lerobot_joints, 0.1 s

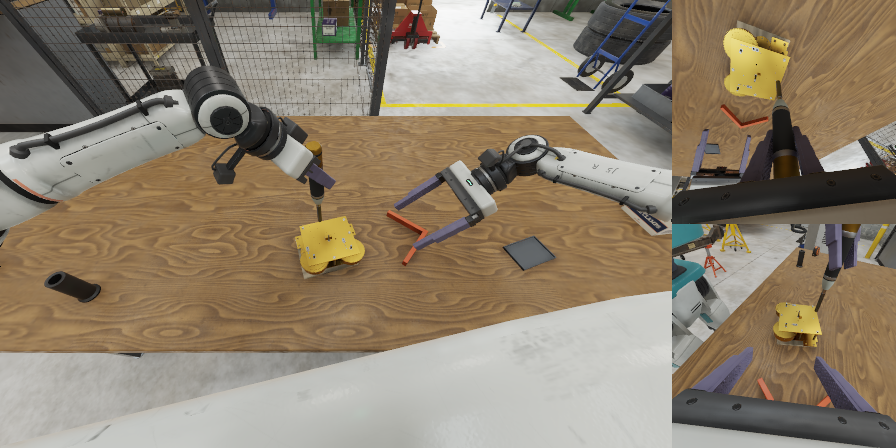R joints 55 72 -72 91 -48 66 -90, 425 -256 129, 0 77 -64, 100 0 0, 110. L joints 81 23 -80 98 74 -63 15, 519 -65 230, 30 -50 -81, 86 50 0, 32. Torso joints 378. Base. Head -12 54. Camera 142 -15 577, 58 -12 -81, -21 -98 0
{"right_j1.pos": 54.7, "right_j2.pos": 71.8, "right_j3.pos": -72.4, "right_j4.pos": 91.1, "right_j5.pos": -48.2, "right_j6.pos": 65.5, "right_j7.pos": -90.4, "right_grip.pos": 86, "left_j1.pos": 81.4, "left_j2.pos": 23.2, "left_j3.pos": -79.9, "left_j4.pos": 98.1, "left_j5.pos": 73.9, "left_j6.pos": -63.3, "left_j7.pos": 15.5, "left_grip.pos": 25, "t1.pos": 377.8, "forward.pos": 0.0, "left.pos": 0.0, "turn_left.pos": 0.0, "pan.pos": -11.9, "tilt.pos": 53.9}

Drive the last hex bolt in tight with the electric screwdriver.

{"right_j1.pos": 54.7, "right_j2.pos": 71.8, "right_j3.pos": -72.4, "right_j4.pos": 91.1, "right_j5.pos": -48.2, "right_j6.pos": 65.5, "right_j7.pos": -90.4, "right_grip.pos": 86, "left_j1.pos": 80.8, "left_j2.pos": 28.3, "left_j3.pos": -78.7, "left_j4.pos": 101.4, "left_j5.pos": 75.6, "left_j6.pos": -63.7, "left_j7.pos": 13.3, "left_grip.pos": 17, "t1.pos": 377.9, "forward.pos": 0.0, "left.pos": 0.0, "turn_left.pos": 0.0, "pan.pos": -11.9, "tilt.pos": 54.0}
